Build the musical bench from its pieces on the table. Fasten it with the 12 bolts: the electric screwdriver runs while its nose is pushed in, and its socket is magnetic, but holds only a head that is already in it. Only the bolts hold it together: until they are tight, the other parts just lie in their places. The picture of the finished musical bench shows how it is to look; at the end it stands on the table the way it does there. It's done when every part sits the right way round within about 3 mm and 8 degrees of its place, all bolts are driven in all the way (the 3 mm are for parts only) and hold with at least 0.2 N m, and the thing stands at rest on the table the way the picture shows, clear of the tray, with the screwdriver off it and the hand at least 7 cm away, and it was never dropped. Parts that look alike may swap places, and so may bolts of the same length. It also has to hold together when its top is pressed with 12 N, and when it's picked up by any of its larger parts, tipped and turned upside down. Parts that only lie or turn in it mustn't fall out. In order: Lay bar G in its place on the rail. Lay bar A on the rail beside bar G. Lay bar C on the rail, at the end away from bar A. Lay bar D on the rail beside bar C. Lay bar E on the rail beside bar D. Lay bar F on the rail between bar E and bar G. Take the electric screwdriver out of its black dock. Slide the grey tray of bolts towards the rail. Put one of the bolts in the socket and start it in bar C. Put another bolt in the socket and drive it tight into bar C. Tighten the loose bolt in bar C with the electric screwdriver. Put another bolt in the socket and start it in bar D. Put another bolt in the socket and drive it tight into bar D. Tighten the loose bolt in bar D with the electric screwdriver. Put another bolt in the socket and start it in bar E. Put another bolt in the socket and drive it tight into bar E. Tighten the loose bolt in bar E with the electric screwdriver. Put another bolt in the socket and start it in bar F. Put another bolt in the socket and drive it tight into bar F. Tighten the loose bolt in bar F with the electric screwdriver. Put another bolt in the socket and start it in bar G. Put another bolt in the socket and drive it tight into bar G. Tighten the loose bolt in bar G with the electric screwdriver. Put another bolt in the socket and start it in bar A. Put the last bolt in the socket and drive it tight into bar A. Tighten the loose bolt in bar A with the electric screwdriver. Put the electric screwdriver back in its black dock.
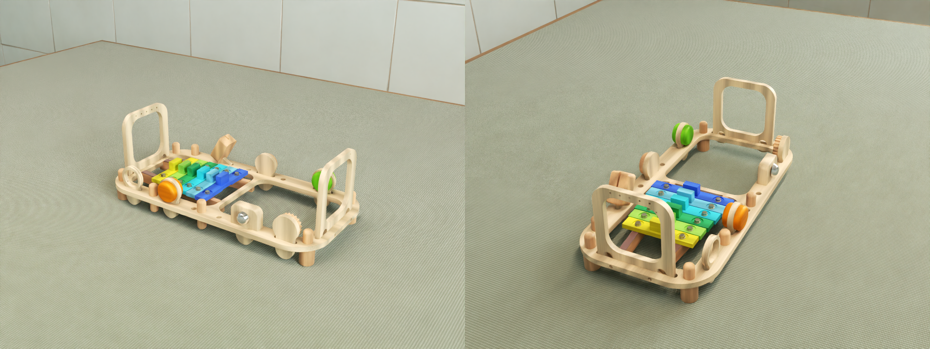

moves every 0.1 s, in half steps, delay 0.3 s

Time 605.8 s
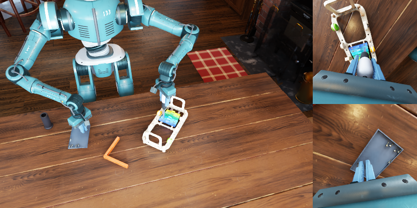C546 R410767447502600497438500422007e340695472 L513735468499600500445500584034e546673536

L499500496
L501500496
L504498499
hold
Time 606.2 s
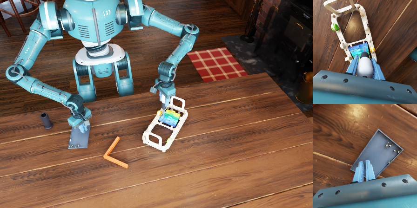C546 R410767447502600497438500422007e340695472 L513735468500600500445500584034e546673536

L503500504
L499500504
L498500502
L496500501
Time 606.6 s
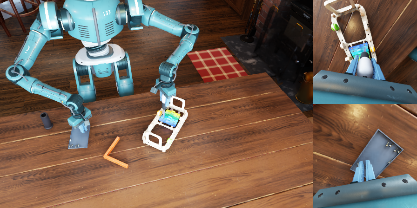C546 R410767447502600498438500422007e340695472 L513735468499600500445499584034e546673536

L498500498
L497500496
L499500496
L502502498
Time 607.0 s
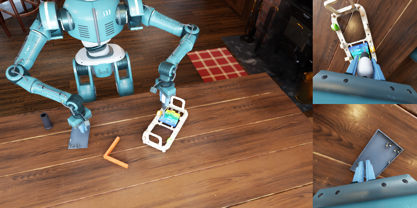C546 R410767447502600497438500422007e340695472 L513735468499600499445500584034e546673536

L502502500
hold
hold
L500502500
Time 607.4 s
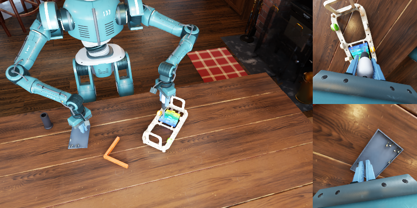C546 R410767447502600497438500422007e340695472 L513735468499600500445499584034e546673535

hold
hold
hold
hold
hold
hold
hold
L500500500
L500498500
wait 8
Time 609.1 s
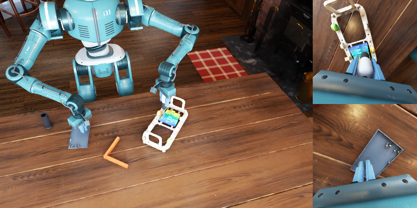C546 R410767447502600498438500422007e340695472 L513735468499600500445500584034e546673536

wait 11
L500500498
hold
L502500500
hold
L500500502
L498500502
L496500501
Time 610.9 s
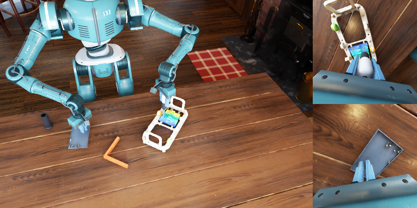C546 R410767447502600497438500422007e340695472 L513735468499600500445499584034e546673536

hold
L497498496
hold
L502498498
